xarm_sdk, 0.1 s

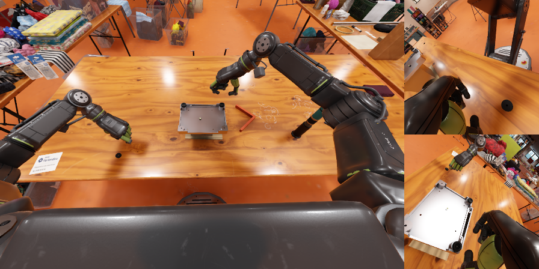R 538 -104 197, -1 0 -100, 17 99 0, 21, tips 17 21 106, 17 72 107, 6 43 74, -10 41 66, -22 39 60. L 399 352 58, -1 5 -100, 39 92 5, 22, tips 17 -21 106, 17 -73 107, 7 -44 74, -10 -41 65, -21 -39 60. Base. Head -1 58. Camera 92 0 602, 52 -1 -85, -2 -100 0
right.set_servo_cartesian([538.3, -103.8, 196.6, -179.8, -0.3, 170.3])
right.set_gripper_position(189)
right.move_thumb(16.7, 21.3, 106.5)
right.move_index(16.6, 72.3, 107.5)
right.move_middle(6.0, 43.1, 73.9)
right.move_ring(-9.9, 40.5, 65.8)
right.move_little(-21.6, 38.9, 59.6)
left.set_servo_cartesian([399.0, 352.3, 58.0, 177.3, -1.7, 156.9])
left.set_gripper_position(192)
left.move_thumb(16.9, -21.4, 106.0)
left.move_index(16.6, -72.6, 107.4)
left.move_middle(6.6, -43.6, 74.0)
left.move_ring(-9.8, -40.7, 65.4)
left.move_little(-20.8, -39.0, 59.7)
base.move(0.0, 0.0, 0.0)
head.move(-1.4, 58.4)

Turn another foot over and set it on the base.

right.set_servo_cartesian([538.3, -103.8, 196.6, -179.8, -0.4, 170.3])
right.set_gripper_position(190)
right.move_thumb(16.6, 21.2, 106.5)
right.move_index(16.7, 72.4, 107.4)
right.move_middle(6.0, 43.1, 74.0)
right.move_little(-21.0, 38.9, 59.1)
left.set_servo_cartesian([380.3, 374.5, 53.7, 179.4, -0.8, 151.7])
left.set_gripper_position(188)
left.move_thumb(16.8, -21.6, 105.8)
left.move_index(16.5, -72.6, 107.3)
left.move_middle(6.6, -43.0, 73.5)
left.move_ring(-10.3, -40.7, 64.6)
left.move_little(-20.7, -38.9, 59.4)
base.move(-0.2, 0.2, 0.0)
